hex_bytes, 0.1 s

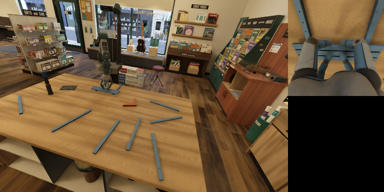R -360 649 1217, -6 100 1, 54 4 -84, 46, tips 0 -32 157, 32 0 158, 0 33 158, -33 0 158. Base. Camera 695, 5 51 86, 99 -10 0

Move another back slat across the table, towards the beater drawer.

7E98057C7800800800B70800800800800800800800800800800800800800800800
